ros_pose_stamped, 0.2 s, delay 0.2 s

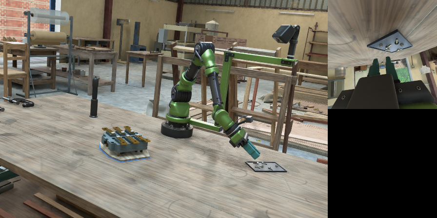R 150 472 63, -18 76 -62, -97 -24 -1, 20. Camera 1481 820 532, -83 -51 -23, -54 83 10
pose: {position: {x: 0.1497, y: 0.4725, z: 0.0633}, orientation: {x: -0.709, y: 0.556, z: 0.340, w: 0.270}}
gripper: {position: 0.0199}

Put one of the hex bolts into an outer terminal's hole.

pose: {position: {x: 0.1489, y: 0.4731, z: 0.0534}, orientation: {x: -0.709, y: 0.553, z: 0.343, w: 0.273}}
